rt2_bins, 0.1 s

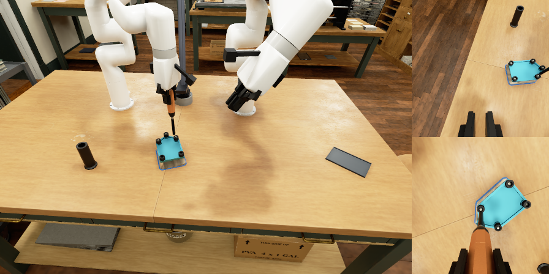R 372 13 1008, -1 0 -100, 93 -37 0, 27. L 574 239 1120, 15 -56 -82, -97 -26 0, 11. Camera 1093 190 1427, -76 -5 -64, -7 100 1

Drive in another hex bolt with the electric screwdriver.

0 128 129 127 128 128 128 254 128 128 128 128 128 128 223
